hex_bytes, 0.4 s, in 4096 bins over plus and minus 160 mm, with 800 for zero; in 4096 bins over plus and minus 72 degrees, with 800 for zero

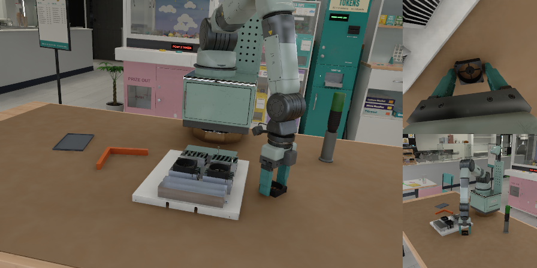R 224 412 790, 0 100 0, 72 0 69, 68. Camera 428, 2 33 94, 100 -7 0

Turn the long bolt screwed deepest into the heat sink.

8A279664D8017FF791B2E
